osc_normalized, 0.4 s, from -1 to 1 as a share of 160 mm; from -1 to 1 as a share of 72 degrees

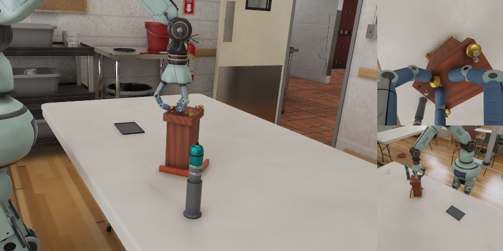R 498 -233 196, 0 0 -100, 87 -50 0, 32, tips 0 -24 133, 21 12 133, -20 12 133. Base. Camera -50 -1214 494, 50 81 -29, 86 -51 6

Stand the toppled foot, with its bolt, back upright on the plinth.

[0.035, -0.009, 0.001, 0.000, 0.000, 0.000, 0.55, 0.000, 0.000, 0.000, 0.000, 0.000, 0.000, 0.000, 0.000, 0.000, 0.000, 0.000, 0.000]
